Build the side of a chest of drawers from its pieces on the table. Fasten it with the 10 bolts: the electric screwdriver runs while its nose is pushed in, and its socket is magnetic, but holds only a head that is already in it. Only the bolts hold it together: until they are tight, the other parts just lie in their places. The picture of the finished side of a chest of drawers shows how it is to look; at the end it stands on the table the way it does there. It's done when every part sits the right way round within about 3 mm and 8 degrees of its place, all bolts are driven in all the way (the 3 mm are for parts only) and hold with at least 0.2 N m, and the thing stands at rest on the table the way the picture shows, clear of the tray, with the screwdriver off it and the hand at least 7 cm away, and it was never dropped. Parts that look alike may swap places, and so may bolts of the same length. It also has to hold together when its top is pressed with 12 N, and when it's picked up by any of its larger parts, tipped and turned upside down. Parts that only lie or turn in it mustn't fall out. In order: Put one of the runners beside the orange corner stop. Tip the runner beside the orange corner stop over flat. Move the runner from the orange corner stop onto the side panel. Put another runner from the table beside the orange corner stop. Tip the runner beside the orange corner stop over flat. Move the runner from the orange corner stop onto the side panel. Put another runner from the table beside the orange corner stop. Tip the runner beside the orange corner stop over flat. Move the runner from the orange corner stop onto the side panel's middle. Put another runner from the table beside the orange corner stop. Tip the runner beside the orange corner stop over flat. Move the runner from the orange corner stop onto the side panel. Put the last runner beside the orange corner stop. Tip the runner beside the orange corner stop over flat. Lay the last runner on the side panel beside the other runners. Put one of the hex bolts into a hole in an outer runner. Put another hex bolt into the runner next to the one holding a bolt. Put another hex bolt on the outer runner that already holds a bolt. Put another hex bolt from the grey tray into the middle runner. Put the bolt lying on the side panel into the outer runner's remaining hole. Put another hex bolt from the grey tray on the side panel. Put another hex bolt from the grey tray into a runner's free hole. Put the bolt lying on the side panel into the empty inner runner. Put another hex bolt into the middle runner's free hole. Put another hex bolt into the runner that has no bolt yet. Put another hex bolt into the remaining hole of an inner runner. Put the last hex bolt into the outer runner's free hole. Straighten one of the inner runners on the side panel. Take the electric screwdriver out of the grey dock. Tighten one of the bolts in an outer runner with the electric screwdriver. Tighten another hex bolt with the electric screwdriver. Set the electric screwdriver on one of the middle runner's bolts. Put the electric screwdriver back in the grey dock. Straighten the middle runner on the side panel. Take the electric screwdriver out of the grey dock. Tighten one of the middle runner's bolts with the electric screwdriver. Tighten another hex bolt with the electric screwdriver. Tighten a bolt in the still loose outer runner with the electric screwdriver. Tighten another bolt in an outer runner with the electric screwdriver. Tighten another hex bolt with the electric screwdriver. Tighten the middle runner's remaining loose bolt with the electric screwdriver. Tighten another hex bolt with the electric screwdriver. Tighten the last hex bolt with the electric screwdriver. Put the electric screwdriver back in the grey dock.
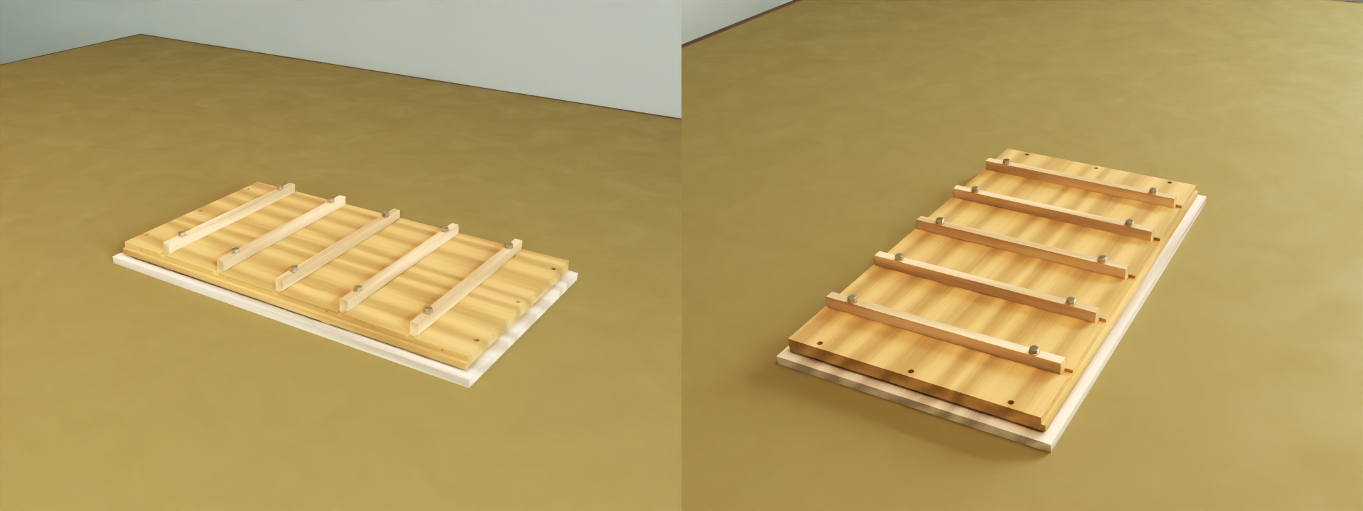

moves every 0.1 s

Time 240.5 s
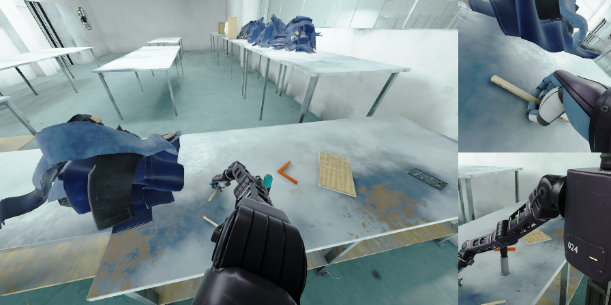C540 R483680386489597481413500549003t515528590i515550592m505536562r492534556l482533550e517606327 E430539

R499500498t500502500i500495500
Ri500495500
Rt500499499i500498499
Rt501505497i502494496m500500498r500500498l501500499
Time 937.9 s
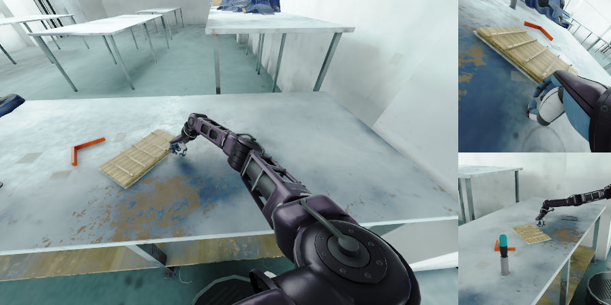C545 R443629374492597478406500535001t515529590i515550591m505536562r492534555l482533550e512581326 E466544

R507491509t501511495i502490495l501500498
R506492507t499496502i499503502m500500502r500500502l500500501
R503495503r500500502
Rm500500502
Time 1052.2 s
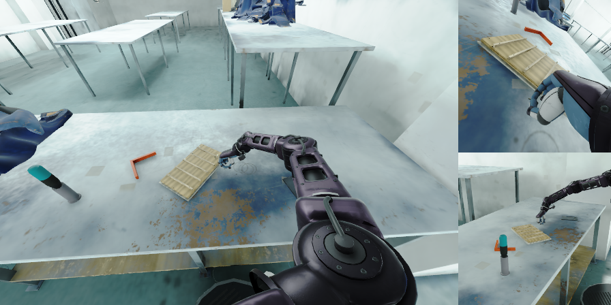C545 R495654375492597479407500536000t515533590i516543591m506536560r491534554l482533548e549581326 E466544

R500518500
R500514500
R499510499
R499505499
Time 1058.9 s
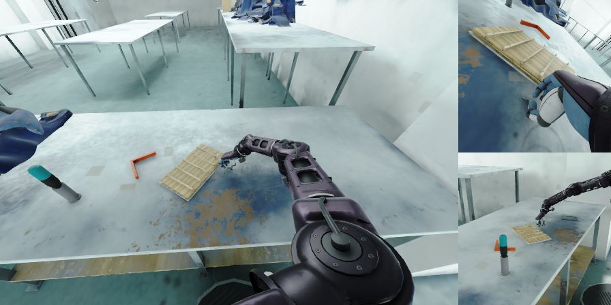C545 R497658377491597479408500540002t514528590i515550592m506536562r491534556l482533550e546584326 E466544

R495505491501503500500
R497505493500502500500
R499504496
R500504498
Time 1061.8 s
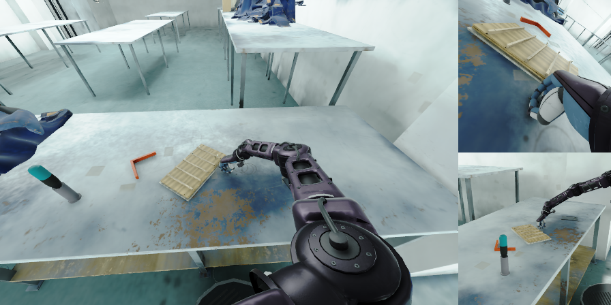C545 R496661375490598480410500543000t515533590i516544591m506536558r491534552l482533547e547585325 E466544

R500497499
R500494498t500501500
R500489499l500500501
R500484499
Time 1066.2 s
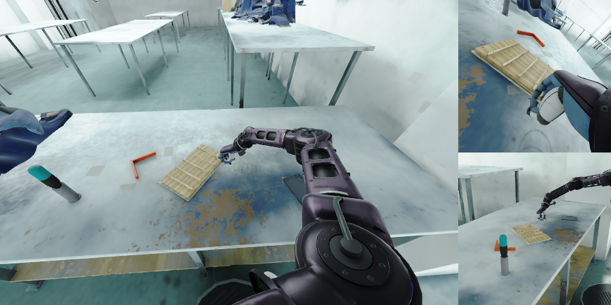C545 R496644375491598480410500543000t515533590i516544592m506536559r491534552l482534547e556574326 E466544

hold
hold
Ri500499499
hold
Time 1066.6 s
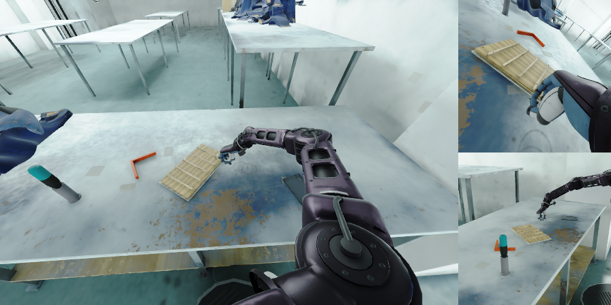C545 R496644375491598480410500543000t515533590i516544592m506536559r491534552l482534547e556574326 E466544

hold
R499499499
R498499499503498500500l501499501
R497498500506496500500t499501500
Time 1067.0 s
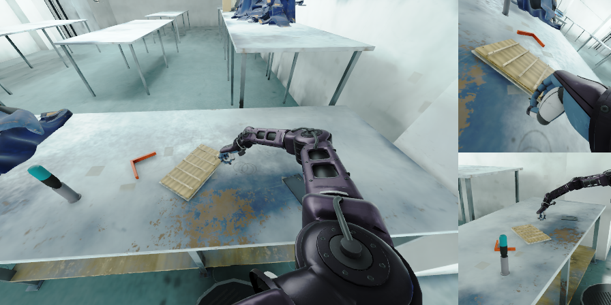C545 R496644375491598481409499542000t515533590i516544592m506536559r491534553l482534547e556574326 E466544

R495497500510494501500
R494497501512492501500i500499500m499500501
R493498500514491501500r500500501
R492498501515490501500
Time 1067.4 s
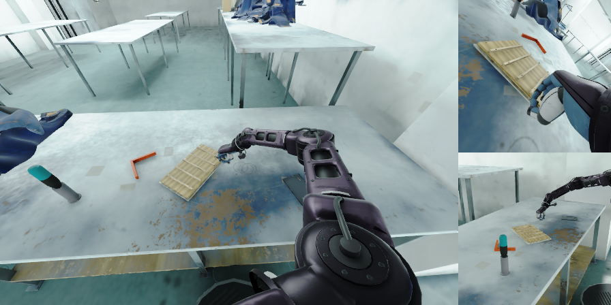C545 R494644376491599494406493533000t514533590i516544592m505536559r491534553l483533548e558574326 E466544

R492498501516489501500
R493498501516489501500l500500501
R493498502516490501500t501500500
R492499503516490501500
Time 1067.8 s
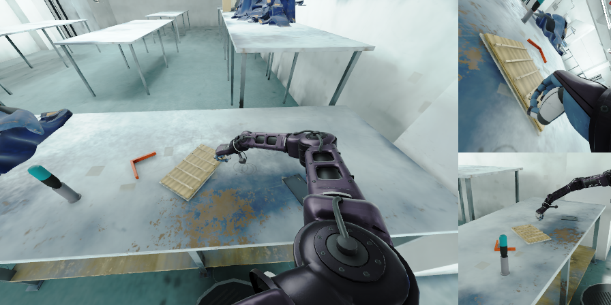C545 R490643378488598517402486514000t514533590i516544592m505536560r491534554l483533549e559575325 E466544

R491499503516489501500m500500501
R492499502516489501500t500501500
R492499501516489501500
R492499501516490501500
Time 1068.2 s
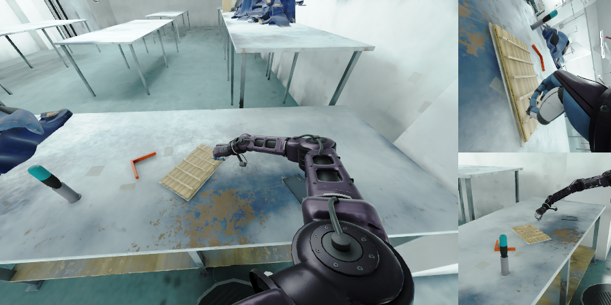C545 R487643380483592535401483497000t515533590i516544592m505536560r491534554l482533549e559579324 E466544

R492499500516490501500
R493499500516489501500
R493499501516489501500
R493500502516489501500
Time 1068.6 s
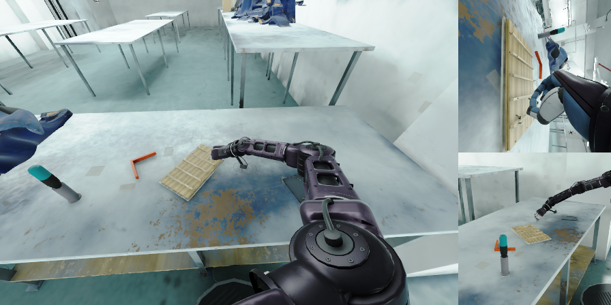C545 R484642381475582552404485478000t515533591i516544592m505536560r491534554l482533549e560584322 E466544

R493501503516489502500
R494501503516489501500
R494501502516490501500
R493499502516490501500
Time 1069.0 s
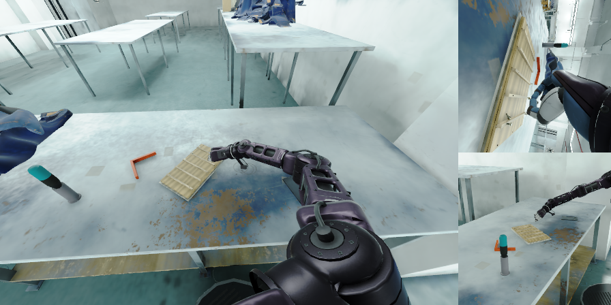C545 R481642383463566566409491458000t515533590i516544592m505536560r491534554l482533549e558591319 E466544

R493500502516489501500
R492500502516489501500
R493502502514491501500
R494503501512493501500
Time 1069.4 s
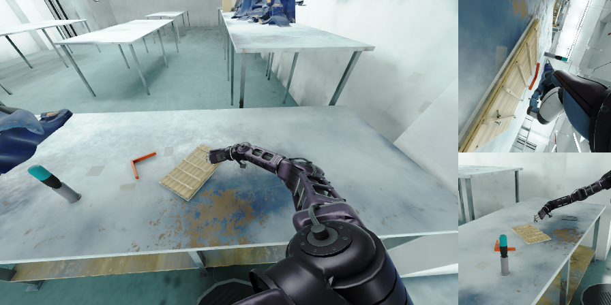C545 R478642384453552572416499446000t515533590i516544592m505536560r491534554l482533549e554597317 E466544

R495504501509494500500
R497505501506496500500
R498503500
hold
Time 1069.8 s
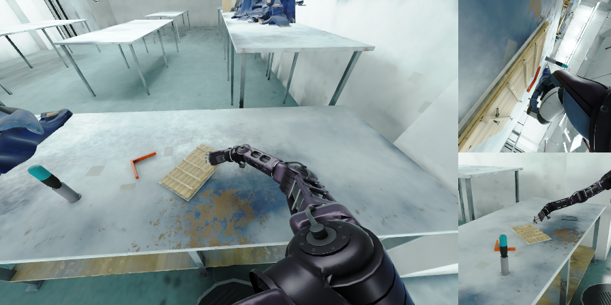C545 R476644385447543573420505440000t515533590i516544592m505536560r491534554l482533549e551599316 E466544

hold
hold
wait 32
R500502499501500500500
R500506499
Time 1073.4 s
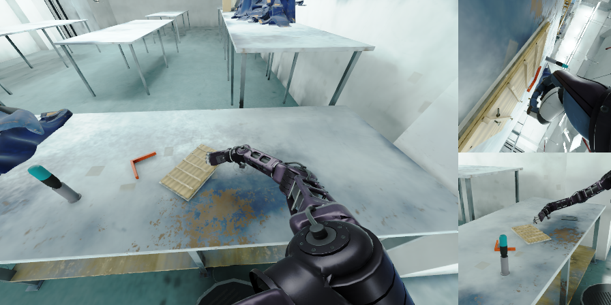C545 R476645385448543574420506440000t515533590i516544592m505536560r491534554l482533549e551600316 E466544

R500510499
R500512498501500500500
R500512497
R500510497501500500500
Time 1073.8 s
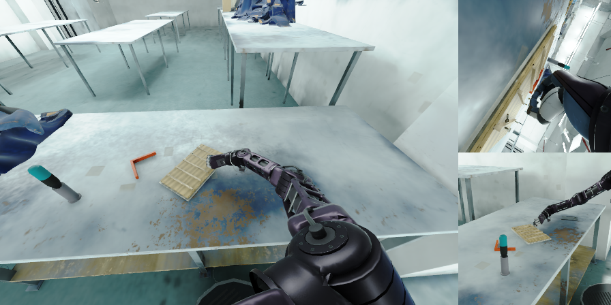C545 R476650385447542574420506440000t515533590i516544592m505536560r491534554l482533549e548602315 E466544

R500507498
R499505499
R499502500
R500500500
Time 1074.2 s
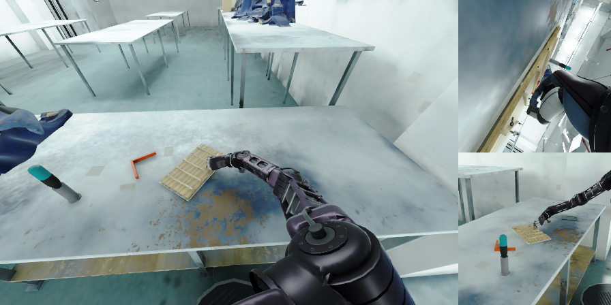C545 R476652385447542574420506440000t515533590i516544592m505536560r491534554l482533549e546603314 E466544

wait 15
R499500499
hold
hold
hold
hold
R500499499
hold
hold
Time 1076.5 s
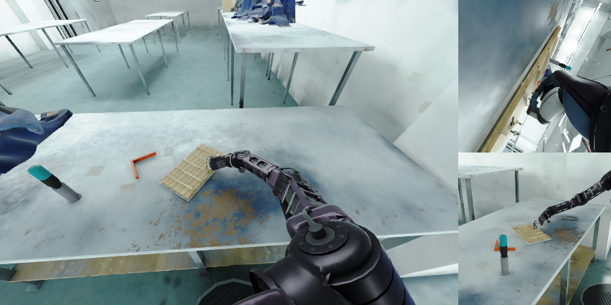C545 R476652385447542574420506440000t515533590i516544592m505536560r491534554l482533549e546603314 E466544

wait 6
R500500499
R501501499
R501501498
hold
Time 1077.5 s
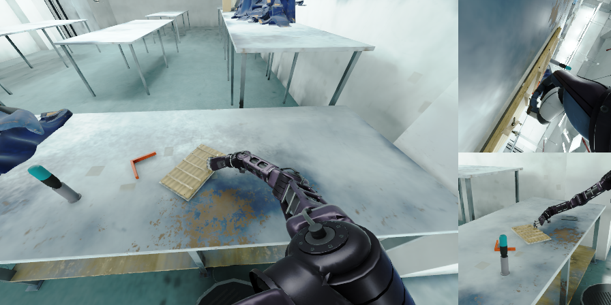C545 R477652385447542574420506440000t515533590i516544592m505536560r491534554l482533549e546604314 E466544

hold
hold
hold
hold
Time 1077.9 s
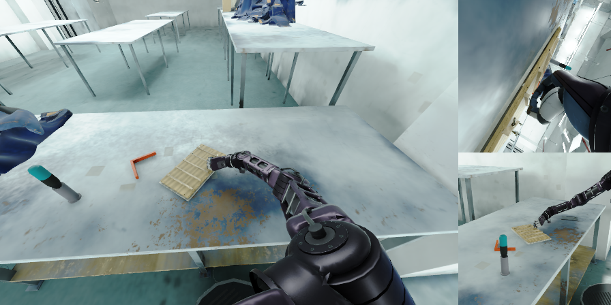C545 R477652385447542574420506440000t515533591i516543592m505536561r491534554l482533549e546604314 E466544

hold
hold
hold
hold
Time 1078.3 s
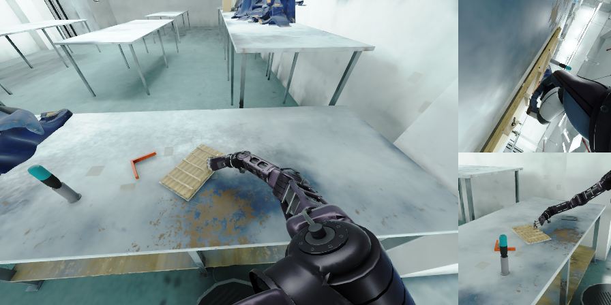C545 R477652385447542574420506440000t515533591i516543592m505536561r491534554l482533549e546604314 E466544

hold
hold
hold
hold
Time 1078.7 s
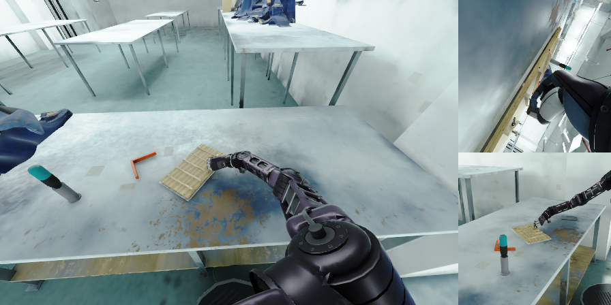C545 R477652385447542574420506440000t515533591i516543592m505536561r491534554l482533549e546604314 E466544

hold
hold
hold
R500500499
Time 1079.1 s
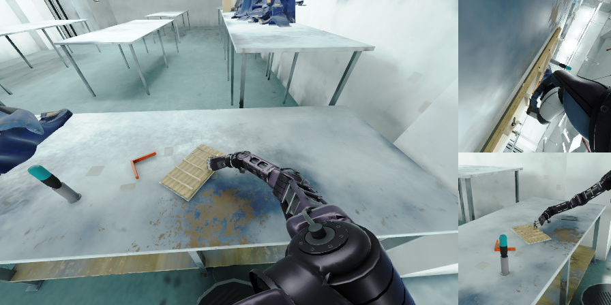C545 R477652385447542574420506440000t515533591i516543592m505536561r491534554l482533549e546604314 E466544

hold
hold
hold
hold
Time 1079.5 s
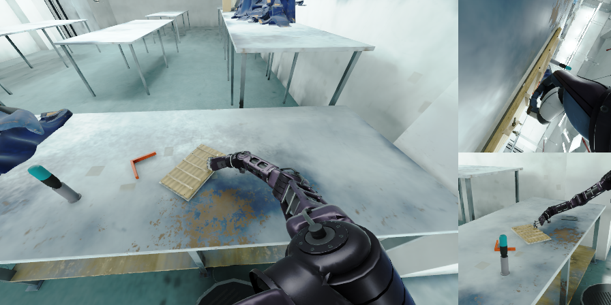C545 R477653385447542574420506440000t515533591i516543592m505536561r491534554l482533549e546604314 E466544

hold
hold
hold
hold
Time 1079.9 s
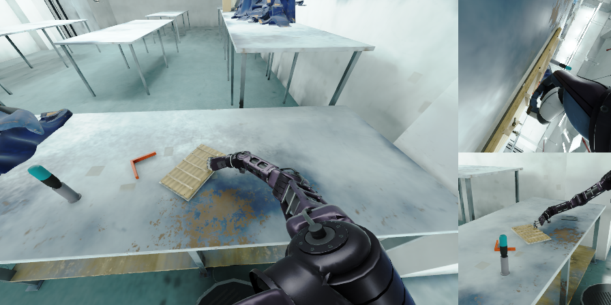C545 R477653385447542574420506440000t515533591i516543592m505536561r491534554l482533549e546604314 E466544

hold
hold
hold
hold
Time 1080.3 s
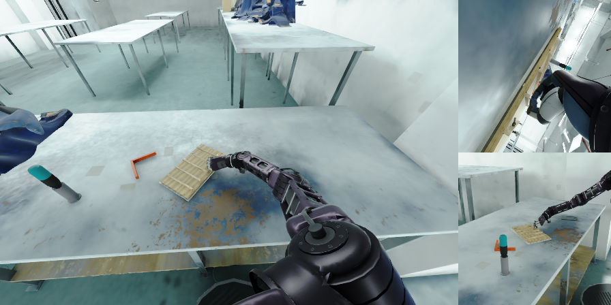C545 R477653385447542574420506440000t515533591i516543592m505536561r491534554l482533549e546604314 E466544

hold
hold
hold
hold
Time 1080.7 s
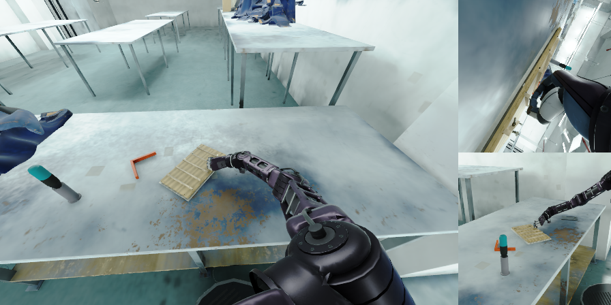C545 R477653385447542574420506440000t515533591i516543592m505536561r491534554l482533549e546604314 E466544

hold
hold
hold
hold
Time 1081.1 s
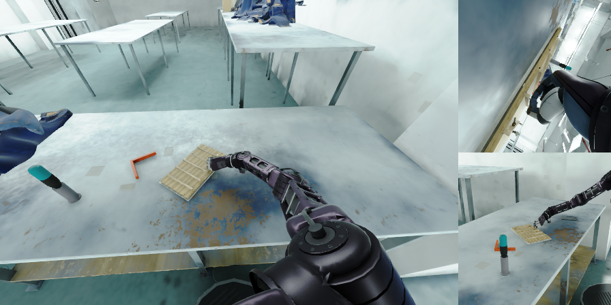C545 R477653385447542574420506440000t515533591i516543592m505536561r491534554l482533549e546604314 E466544

hold
hold
hold
hold
